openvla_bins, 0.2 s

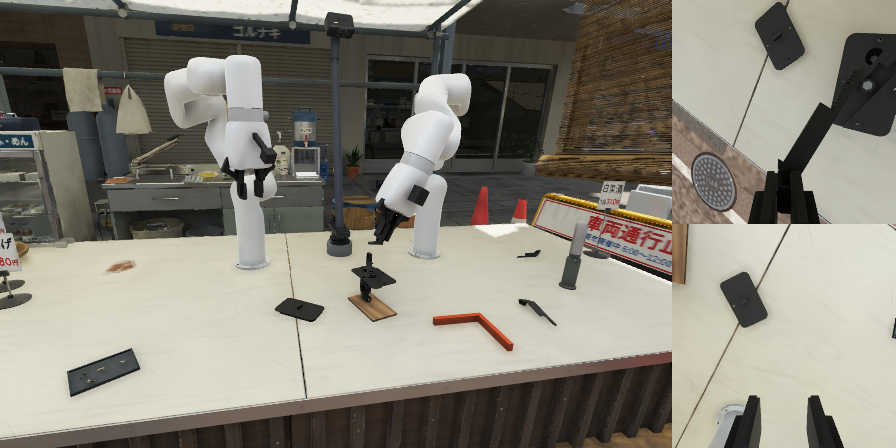R -203 -86 792, -1 96 29, -76 18 -63, 33. L 115 12 778, -42 90 11, 72 26 65, 8. Camera 491, 2 -96 -29

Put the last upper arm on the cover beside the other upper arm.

128 128 128 128 128 128 94 126 158 130 157 152 107 0
